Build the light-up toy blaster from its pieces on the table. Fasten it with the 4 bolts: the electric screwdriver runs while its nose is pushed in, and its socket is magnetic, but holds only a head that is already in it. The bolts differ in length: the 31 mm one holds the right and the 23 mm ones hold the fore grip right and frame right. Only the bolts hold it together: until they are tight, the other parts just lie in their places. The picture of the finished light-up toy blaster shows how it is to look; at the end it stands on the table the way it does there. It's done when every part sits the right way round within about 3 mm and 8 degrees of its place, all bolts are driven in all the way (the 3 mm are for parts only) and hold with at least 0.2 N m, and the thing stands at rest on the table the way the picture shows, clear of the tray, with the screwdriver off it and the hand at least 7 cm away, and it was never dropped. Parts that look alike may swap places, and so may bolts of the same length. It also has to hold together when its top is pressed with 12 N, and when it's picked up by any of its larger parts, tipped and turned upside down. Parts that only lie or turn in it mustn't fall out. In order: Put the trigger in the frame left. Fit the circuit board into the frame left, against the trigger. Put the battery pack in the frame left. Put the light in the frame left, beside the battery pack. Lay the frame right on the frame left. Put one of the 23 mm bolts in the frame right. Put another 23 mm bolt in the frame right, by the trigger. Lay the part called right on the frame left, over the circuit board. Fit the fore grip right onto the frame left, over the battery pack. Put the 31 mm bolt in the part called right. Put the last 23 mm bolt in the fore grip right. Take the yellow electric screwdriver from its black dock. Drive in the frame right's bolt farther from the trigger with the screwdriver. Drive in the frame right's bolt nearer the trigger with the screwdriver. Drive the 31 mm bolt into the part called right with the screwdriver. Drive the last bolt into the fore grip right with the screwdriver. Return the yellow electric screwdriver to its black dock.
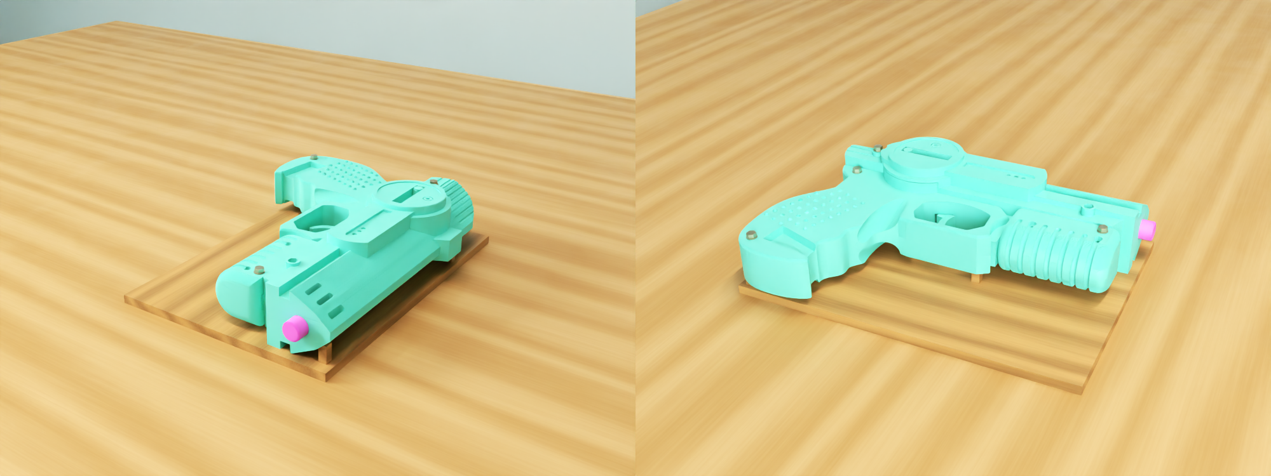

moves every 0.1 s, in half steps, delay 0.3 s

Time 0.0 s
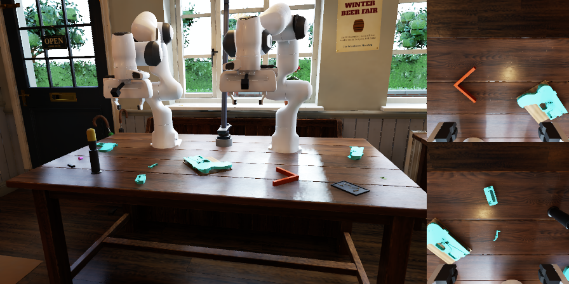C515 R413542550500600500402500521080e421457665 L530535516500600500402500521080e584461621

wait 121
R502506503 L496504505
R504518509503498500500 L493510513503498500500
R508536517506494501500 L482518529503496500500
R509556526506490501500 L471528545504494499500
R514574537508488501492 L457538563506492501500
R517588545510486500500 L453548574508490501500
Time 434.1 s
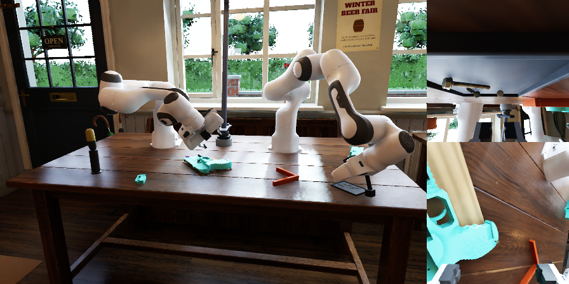C515 R498585578558573536576436510074e370531626 L623610519465567566412500453011e613505577

L500518500499496498500
L500518500
L500514500
L498512501
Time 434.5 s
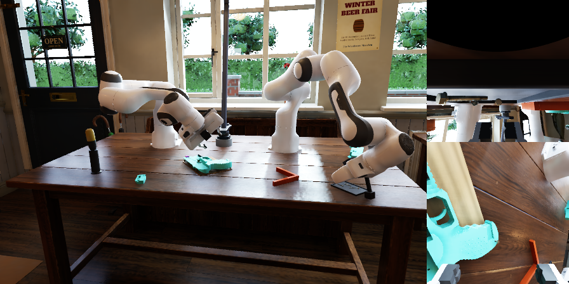C515 R498585578558573536576436510074e370531626 L623612519464567565412500452011e613506576

L500506500
L499504498
hold
hold
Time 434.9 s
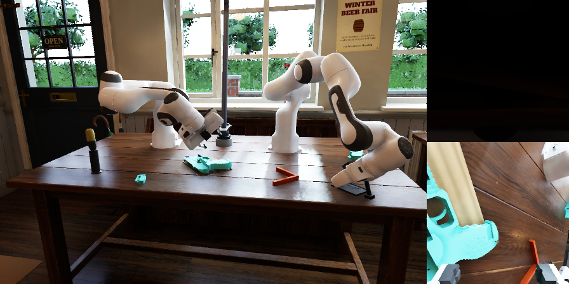C515 R498585578558573536576436510074e370531626 L622615519464567565413500451011e613508576

L500500500500500500489
hold
hold
hold
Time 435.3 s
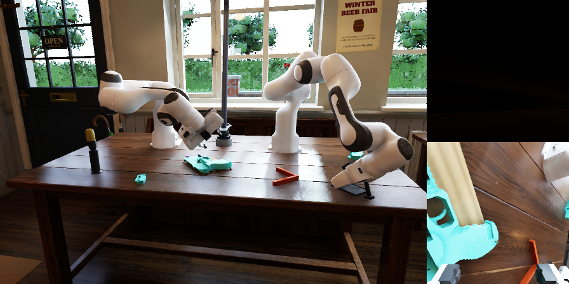C515 R498585578558573536576436510074e370531626 L622616519464567564413500451011e613508576

hold
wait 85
R498500501498502501500 L500496500
R492504506499508506500 L500488500
R484506512499516511500 L498478501498500501500
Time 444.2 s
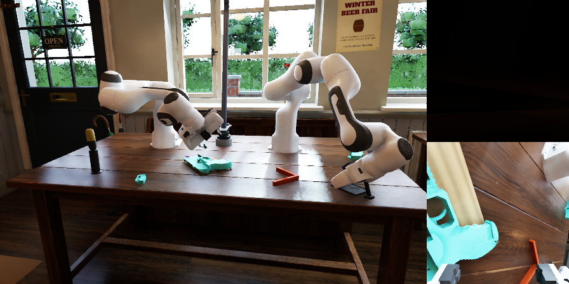C515 R498585578558573536576436510074e370531626 L622616519464567565413500451006e613508576

R476508518498526517500 L494468502497504502500
R467508523495534524500 L485462504495508506500
R459512529493542528500 L472460509493516513500
R453514531493546528500 L459470516489524519500
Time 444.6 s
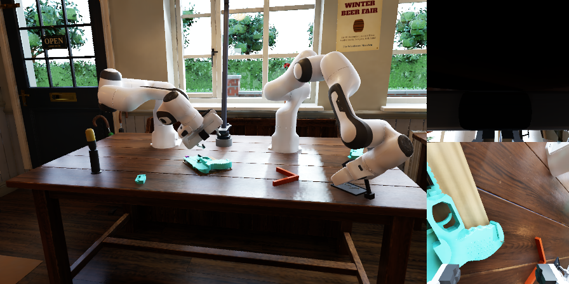C515 R496586580556577531580440504074e369529628 L622613519463567564413499451006e613506576

R447516530491550524500 L445482520485532524500
R448514527490548523500 L433490524481538527500
R452514526492542519500 L425494530480540530500
R463512521493534513500 L423494531480540530500
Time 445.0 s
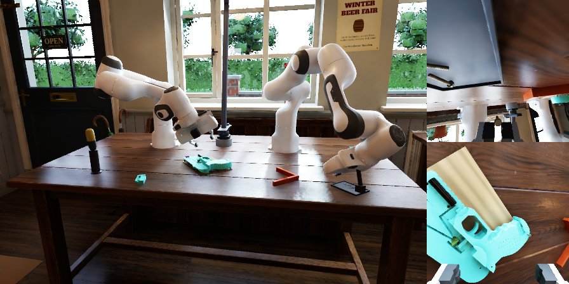C515 R487589585546588510587456479074e366512635 L615606522465568564408486464006e611498580

R474508512494524509500 L423494528480540530500
R485504507496512505500 L425492524480540530500
R494502502500504503500 L427492523480542530500
R498502501 L428492525482542532500
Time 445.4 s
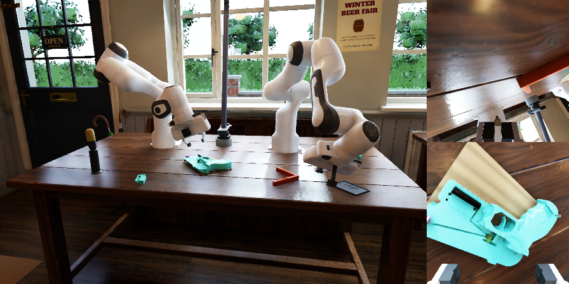C515 R478591590536593492582465456074e368495643 L600605528469570565407462496006e607490584

L429492526483542531500
L429494526483542531500
L428494528483542531500
L427494526486542531500
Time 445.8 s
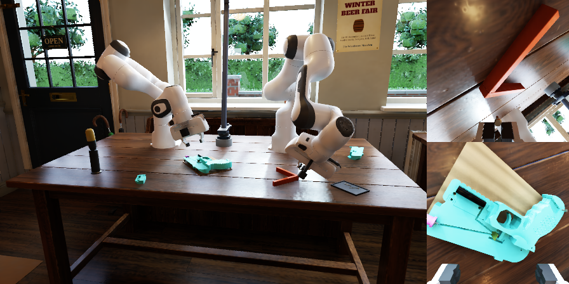C515 R476592591534594490581466453074e370491645 L584603533473572564423444530006e604485588

L425494524486542531500
L425494524486542531500
L427494526486542531500
L425494527486542531500
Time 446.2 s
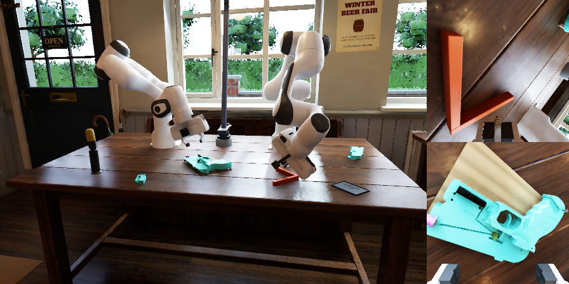C515 R476592591534594491582466453074e370492645 L568602539477573564451434558006e601481590

L423494528486544531500
L423494528487544530500
L424496526487544530500
L427496523487544530500
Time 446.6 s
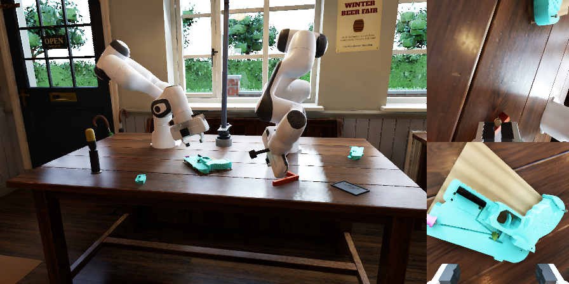C515 R476592591534594491582466453074e370492644 L553601544480575563488435575006e597479592

L428496525490544530500
L428494528490544530500
L427496526490544530500
L425496527490544530500
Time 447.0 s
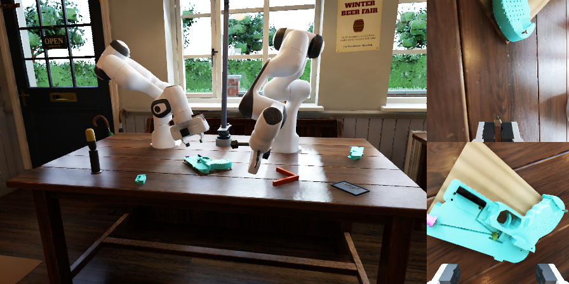C515 R476592591534594491582466453074e370492644 L535600550485577562533445577006e593479592

L425496527492544529500
L424492526492546529500
L425492524492546529500
L425492524493546530500
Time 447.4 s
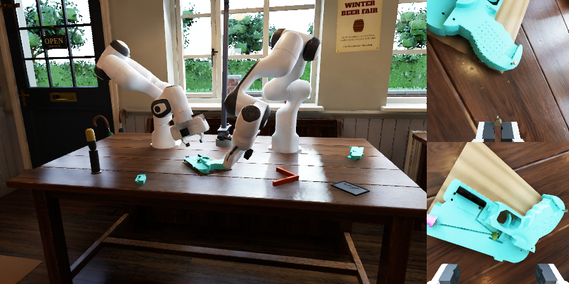C515 R476592591534594490582466453074e370491645 L519599556488578561567461563006e589481591

L428496528493544530500
L432500527493542528500
L441504525495536524500
L456510518496528518500
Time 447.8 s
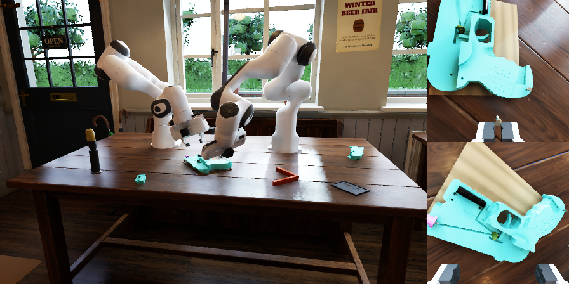C515 R476592591534594491582466453074e370491645 L505597561492579560589479540006e586484589

L470516513499518511500
L482518506499510506500
L491518502
L497512500
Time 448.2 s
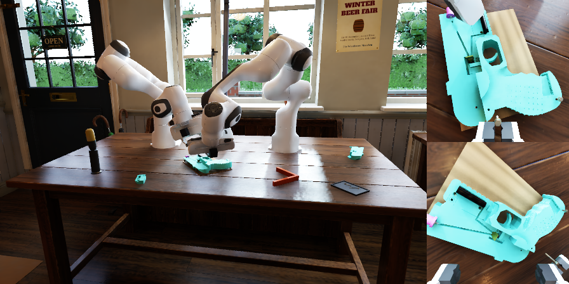C515 R476592591534594490582466453074e370491645 L493599566495580559599495515006e581490586

hold
L500502500498500501500
hold
hold
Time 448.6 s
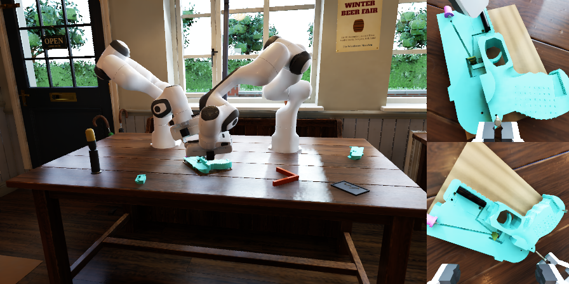C515 R476592591534594490582466453074e370491645 L492602566495580560599496514006e580492585

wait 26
L500502500
L500506500
L497508500
L497510500
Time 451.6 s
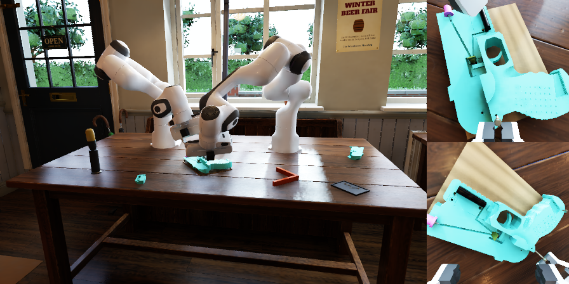C515 R476592591534594490582466453074e370492645 L492602566495581559599497514006e580491585

L500508500
L502506499498500501500
L500506497
L499506498
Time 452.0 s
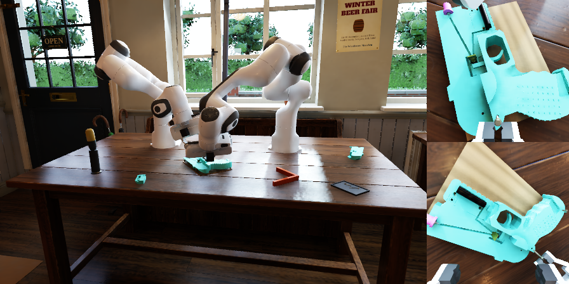C515 R476592591534594490582466453074e370491644 L492603566495580559599497513006e580492584

hold
hold
L501504502
hold
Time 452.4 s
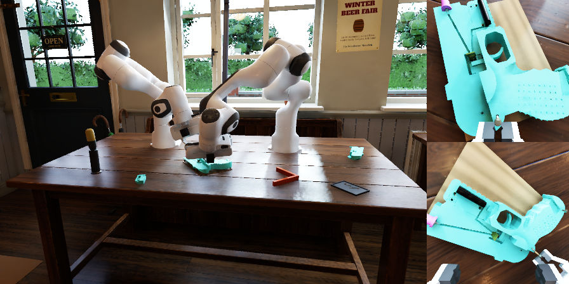C515 R476592591534594490582466453074e370491645 L492604566494581559599497513006e580493584

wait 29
L500502500
L500500503
L500498503
hold
hold
L500502500
L500504500
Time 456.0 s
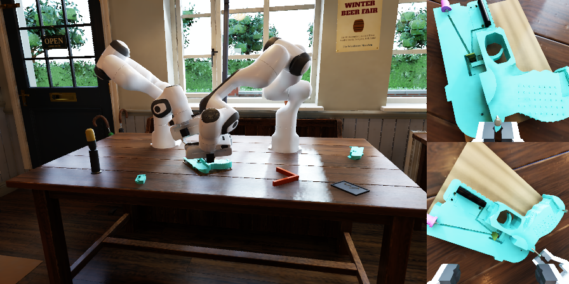C515 R476592591534594490582466453074e370492644 L492604566494581559599497513006e580493584

L501504502
L500504500
hold
hold
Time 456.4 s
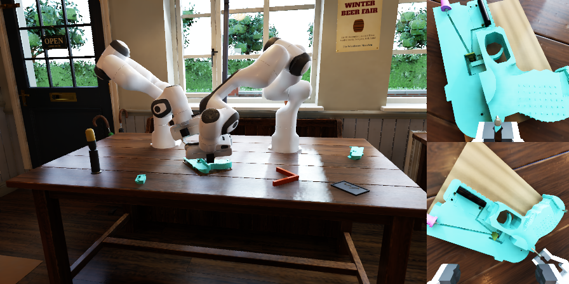C515 R476592591534594490582466453074e370492645 L492605566494581559599497514006e580493584

hold
hold
hold
hold
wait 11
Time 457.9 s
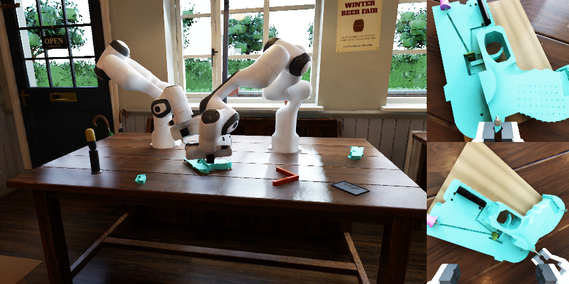C515 R476592591534594490582466453074e370492645 L492605566494581559599497513006e580493584

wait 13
L500502500
L500504500
L500506500
L500508500
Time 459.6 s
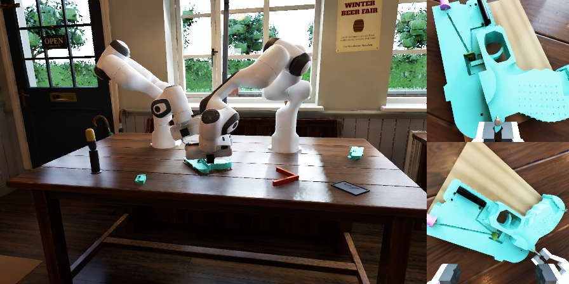C515 R476592591534594490582466453074e370491645 L492605566494581559599497513006e580493584

L500510500
L500510500
L500508500
L500506500500500500514
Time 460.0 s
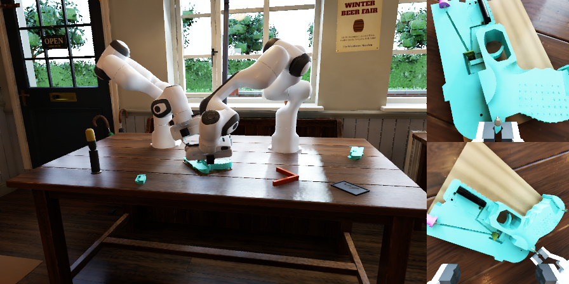C515 R476592591534594490582466453074e370491645 L492606566494581559599497514006e579494583

L501502502500500500505
hold
hold
L499500498
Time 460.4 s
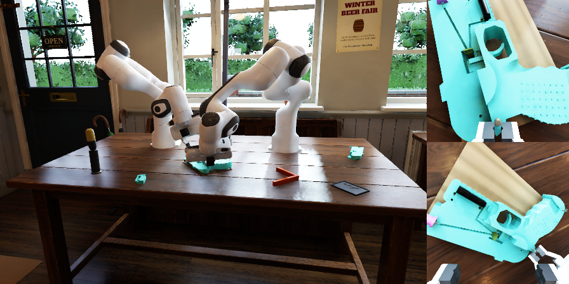C515 R476592591534594490582466453074e370491645 L492608566494581559599497513010e579495583

hold
hold
hold
hold
